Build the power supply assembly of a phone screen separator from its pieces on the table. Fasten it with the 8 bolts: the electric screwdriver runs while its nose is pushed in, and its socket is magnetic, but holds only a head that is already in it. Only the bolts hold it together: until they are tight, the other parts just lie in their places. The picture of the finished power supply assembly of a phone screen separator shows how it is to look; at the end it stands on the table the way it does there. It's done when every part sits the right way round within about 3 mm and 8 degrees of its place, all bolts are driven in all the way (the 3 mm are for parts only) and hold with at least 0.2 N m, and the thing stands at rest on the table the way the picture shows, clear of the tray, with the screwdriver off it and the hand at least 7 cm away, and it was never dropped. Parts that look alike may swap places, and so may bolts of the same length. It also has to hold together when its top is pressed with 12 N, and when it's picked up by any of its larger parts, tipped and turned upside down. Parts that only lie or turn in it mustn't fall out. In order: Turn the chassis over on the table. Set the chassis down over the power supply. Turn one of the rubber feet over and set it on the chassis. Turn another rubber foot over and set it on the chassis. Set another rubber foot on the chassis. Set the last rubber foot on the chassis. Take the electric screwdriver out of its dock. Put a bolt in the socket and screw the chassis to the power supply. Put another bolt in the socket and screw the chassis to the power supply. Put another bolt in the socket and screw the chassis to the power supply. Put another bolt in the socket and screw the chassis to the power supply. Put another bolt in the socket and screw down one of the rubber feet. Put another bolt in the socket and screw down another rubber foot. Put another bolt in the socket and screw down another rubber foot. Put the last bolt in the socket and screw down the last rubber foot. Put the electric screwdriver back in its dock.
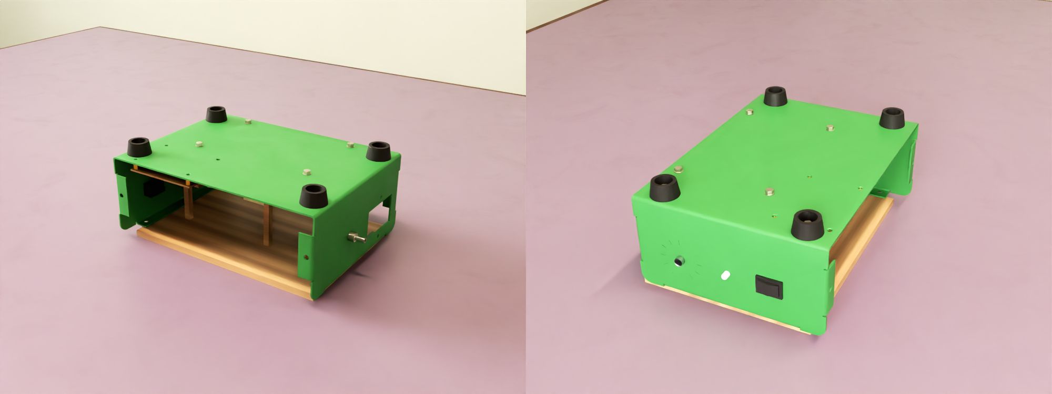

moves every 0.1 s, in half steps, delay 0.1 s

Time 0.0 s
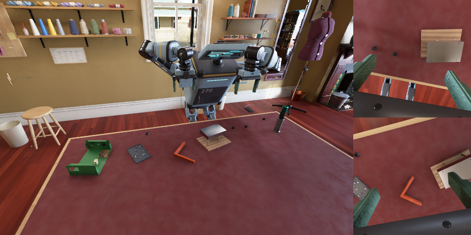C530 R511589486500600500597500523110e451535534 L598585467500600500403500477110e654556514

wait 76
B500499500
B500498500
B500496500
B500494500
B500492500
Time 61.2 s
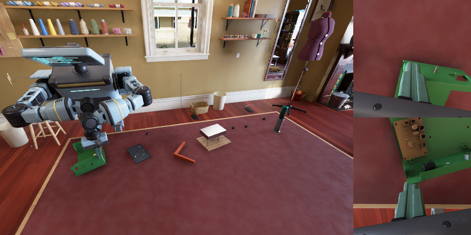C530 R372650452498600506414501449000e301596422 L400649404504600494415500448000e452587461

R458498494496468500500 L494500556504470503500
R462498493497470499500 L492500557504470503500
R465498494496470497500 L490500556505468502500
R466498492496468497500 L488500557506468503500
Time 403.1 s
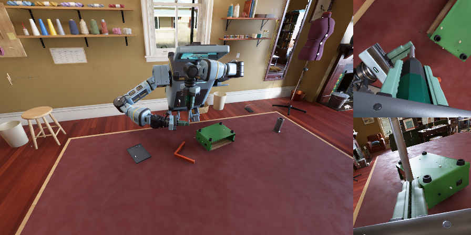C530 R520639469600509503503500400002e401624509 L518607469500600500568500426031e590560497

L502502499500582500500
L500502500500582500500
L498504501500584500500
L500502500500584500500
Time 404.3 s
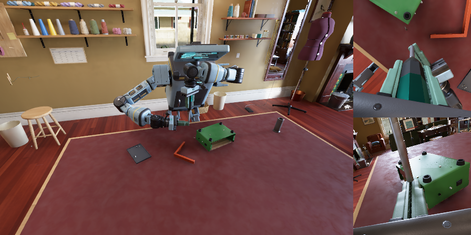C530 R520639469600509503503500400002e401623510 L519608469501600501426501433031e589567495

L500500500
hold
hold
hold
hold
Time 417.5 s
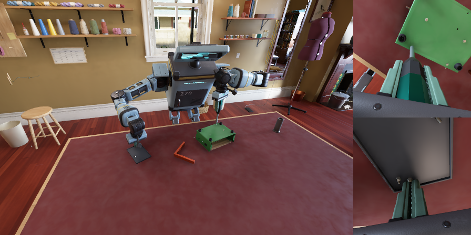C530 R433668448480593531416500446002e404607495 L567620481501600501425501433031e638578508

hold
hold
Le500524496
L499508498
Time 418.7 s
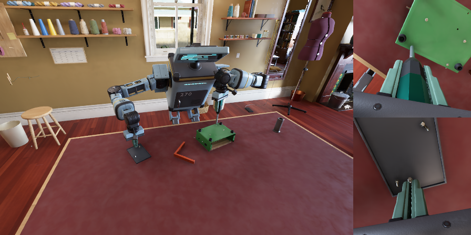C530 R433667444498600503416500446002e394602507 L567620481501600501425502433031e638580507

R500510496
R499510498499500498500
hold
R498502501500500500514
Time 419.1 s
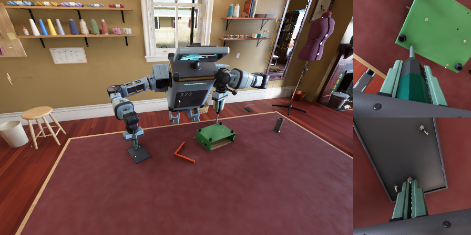C530 R434669444500600501416500446002e394602508 L567621481501600501425501433031e638580508

R498504501501500502507 L499508498
hold
R502500499500500500500
hold
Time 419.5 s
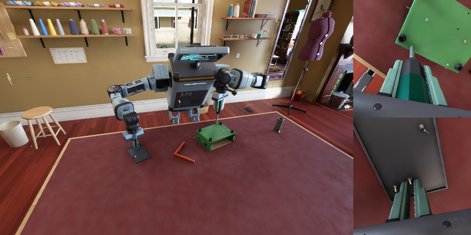C530 R433669444499600501416500446008e394602508 L567621481501600501425502433031e638580507

R499496498 L500508500
R499490498
R501484497
R504480498
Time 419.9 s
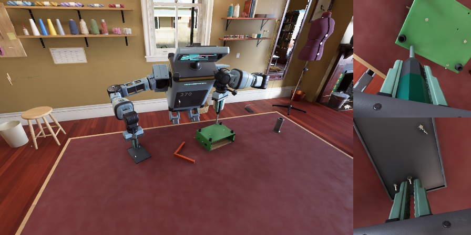C530 R433668444499600501416500446008e394602508 L567621481501600501425501433031e638581508

R504482498
R501488497
R501494497 L500508500
hold
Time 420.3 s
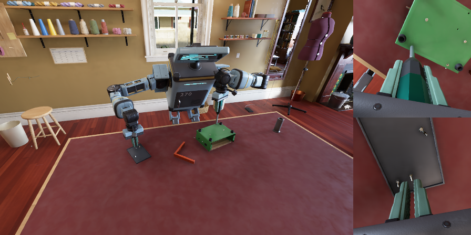C530 R434664443499600501416500446008e394601508 L568621481501600501426501433031e638581508

hold
hold
hold
hold
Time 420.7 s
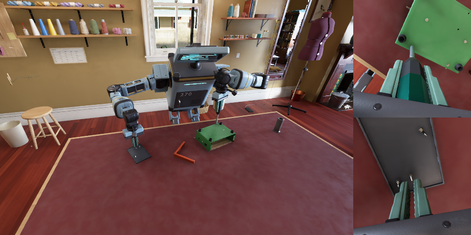C530 R434664443499600501416500446008e394601508 L568621481501600501425501433031e638581508

L499508498
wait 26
R500502500 L500506500
R498506501 L500502500
R498510501 L500496500
R498514501 L499490498
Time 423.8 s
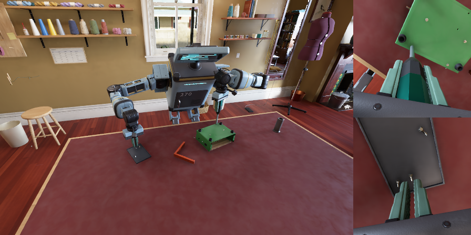C530 R434665444499600501416500446008e394601508 L568621481501600501425501433031e638581508

R500518500 L499480498
R500516500 L500462500498500501500e499462507
R500512500 L500456500e501450511
R500508500 L500460500
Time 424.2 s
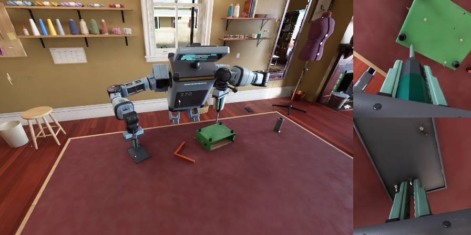C530 R434668444499600501416500446008e394602508 L568615481501600500425501433031e638577508

R500508500 L498472501
R500506500
hold
R500504500500500500497
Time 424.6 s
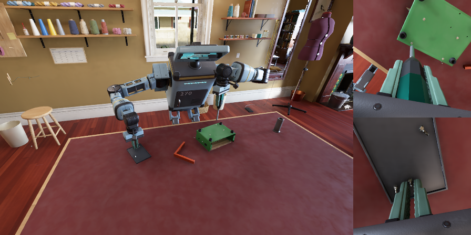C530 R434669444499600501416500446008e394601508 L567611481501600500425501434031e637572509

hold
hold
R499504498500500500497 L499498498
hold
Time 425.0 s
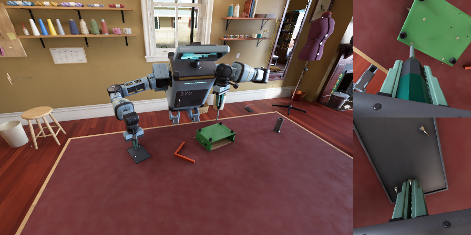C530 R434669444499600501416500446002e394602508 L567611481501600500425501433031e637572509

hold
R500504500500500500507 L500498500
hold
hold
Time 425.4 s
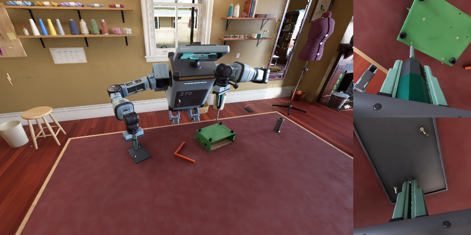C530 R434669443500600501416500446002e394602508 L567611481501600500425501433031e637572509

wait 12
R501498502 L495498498
R499490503 L489496497
R504476503499498498500 L478494494
R514466504500496496500 L470494491
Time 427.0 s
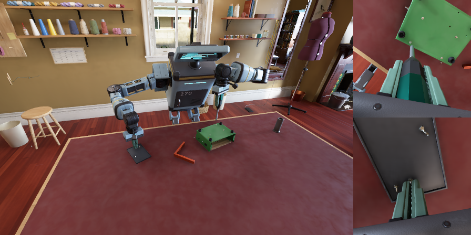C530 R434668444500600501416500446002e394601508 L566610480501600500425501433031e636572508

R530464509501490486500 L460492490
R548464512500484475500 L455490488
R572468519496476463500 L452490488
R592474527495470455500 L452490488
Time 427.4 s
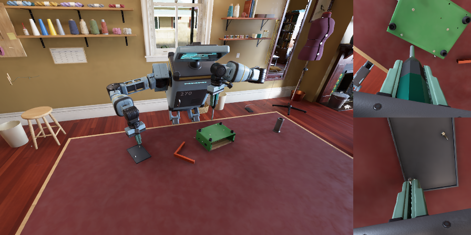C530 R442660446513599501422511438002e393599509 L557609478501600501425501433031e629570504

R601476531494468451500 L452488488
R604476532489468447500 L452488488
R606476531484470447500 L453490489
R605476529483472448500 L453490489
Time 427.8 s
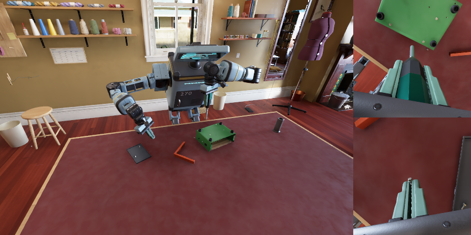C530 R467654453552585502451531418002e391598513 L545606475501600501425501434031e616568499

R605476529480472447500 L452490488
R605474529477474446500 L451490486
R602472528473478446500 L451492486e452486492
R602472528472482445500 L454492487
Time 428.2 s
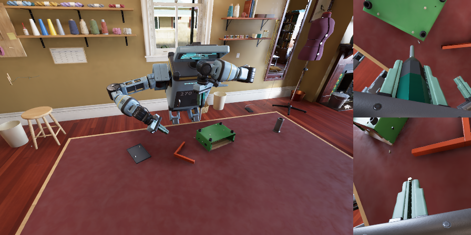C530 R490648460580559503481529406002e392602512 L534605472501600501425501433031e605566497

R600472527470484446500 L454490487
R596474529469486448500e519560485 L454490487
R586476528471490452500 L457488487
R574478523475494459500 L465490490
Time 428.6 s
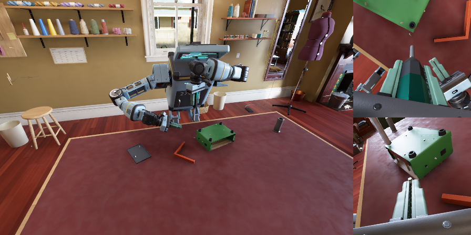C530 R509643465596529503499514401002e395610510 L525603469501600501425501434031e597565496

R555482517481496469500 L473492492
R535488515487498480500 L481498494
R518494508491500489500
L497498499
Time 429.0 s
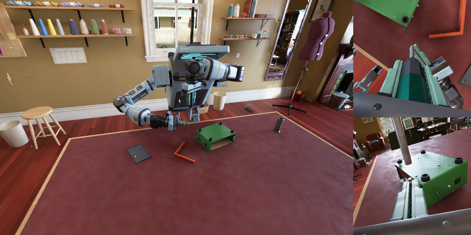C530 R520639469600509503503500400002e401624510 L520602468501600500425501434031e589565496

hold
hold
R500500500
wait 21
L499502503
L497508504
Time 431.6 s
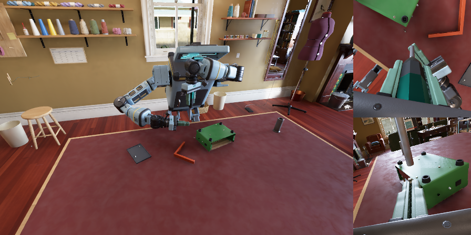C530 R520639469600509503503500400002e401625510 L520602467501600500425501433031e589565496

L493514504500496500500
L491518505500490500500
L494518506500474500500
L497514504500454500500e503494501
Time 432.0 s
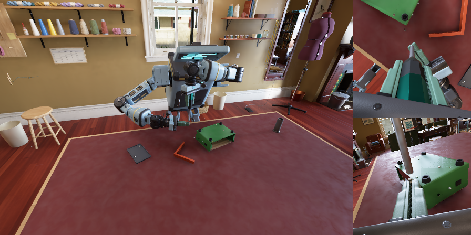C530 R520639469600509503503500400002e401625510 L519606469501600500430501429031e589566495

L500508500500436500500
L500504500500426500500
L500504500500420500500
L500502500500414500500
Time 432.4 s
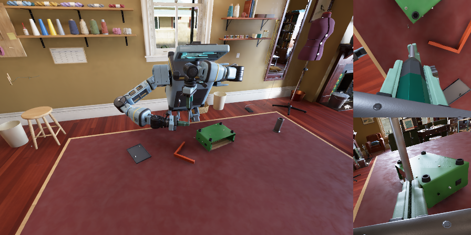C530 R520640469600509503503500400002e401624510 L518607469501600500472500404031e589564496

L500502500501410502500
L498502501501412502500
L498504501500414500500e499484507
R500496500 L498504501500416500500
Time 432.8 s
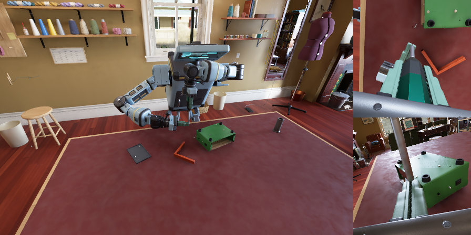C530 R520640469600509503503500400002e401624510 L518608468500600500538500408031e589561497

L498502501501428502500
L500500500498446501500
L500502500500470500500
L500502500500488500500
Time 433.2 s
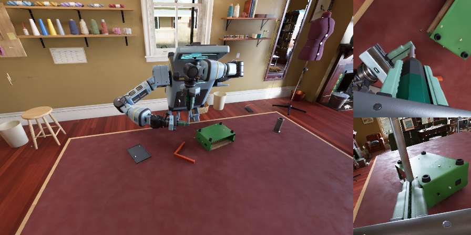C530 R520640469600509503503500400002e401624510 L518608469500600500575500434031e590559498

hold
hold
hold
hold
hold
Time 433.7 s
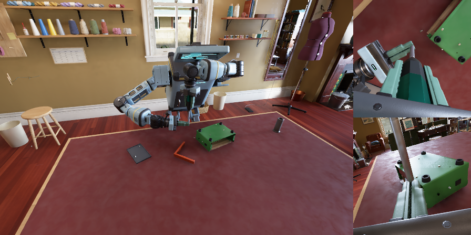C530 R520640469600509503503500400002e401624510 L518608469500600500579500438031e589559498

hold
hold
hold
L500502500500504500500
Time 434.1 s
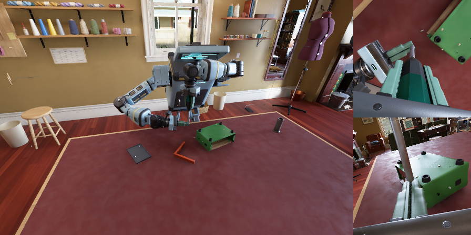C530 R520640469600509503503500400002e401624510 L518608469500600500579500438031e589559498

L500502500500520500500
L500502500500538500500
L502502499500560500500
L502502499500576500500
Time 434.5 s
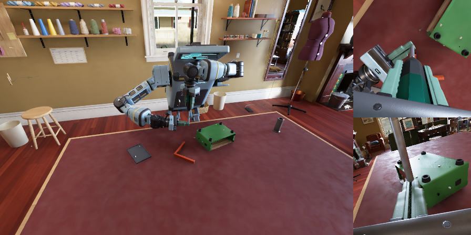C530 R520640469600509503503500400002e401624510 L518607469500600500565500424031e589559498

L502502499500584500500
L501502502500584500500
L501502502500584500500
L501502502500586500500
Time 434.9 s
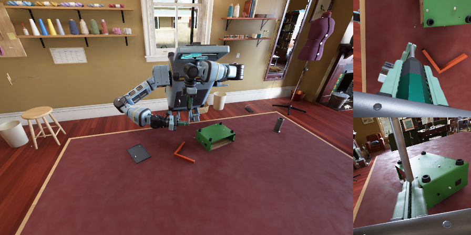C530 R520640469600509503503500400002e401624510 L518607469500600500510500401031e590563496

L500502500500582500500e498508496
L500504500500576500500
L500504500500570500500
L500506500500564500500
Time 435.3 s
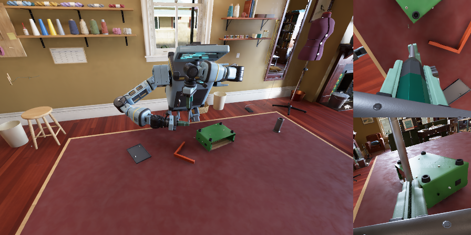C530 R520640469600509503503500400002e401624510 L518608469501600500448501415031e589565495

L500504500500552500500
L500502500501538502500
L500502500501522502500
hold
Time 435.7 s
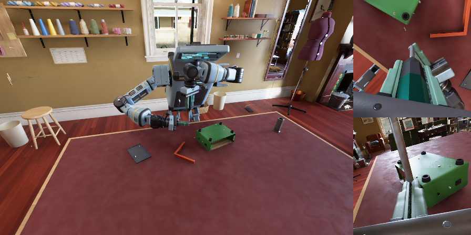C530 R520639469600509503503499400002e401624510 L519608469501600501426501432031e589567495

hold
L498500501
hold
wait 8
R502500499500500500515
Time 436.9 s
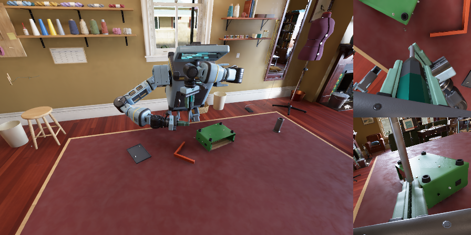C530 R520639469600509503503500400002e401624510 L518608469501600501425501434031e589567495

R502500499500500500510
L500500500
hold
hold
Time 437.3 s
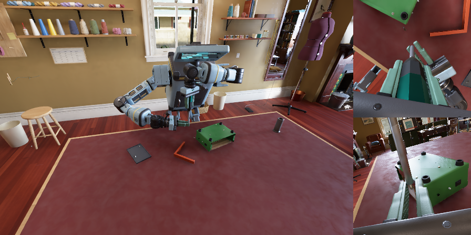C530 R520639469600509503503500400012e401624510 L518608469500600501425501434031e589567495

hold
R498500501
hold
R491498500 L500494500
R479498500503500501500 L500490500
R464504497508500507500 L502488499
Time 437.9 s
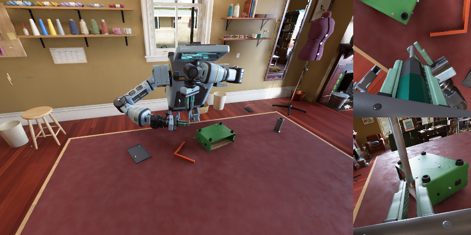C530 R519639469600509503503500400012e401624510 L518608469500600501425501434031e589567495

R446510493515500519500 L508488498
R431514486527500533497 L521492493
R419524481538502545507 L537498484
R411530476546506555500 L553510476
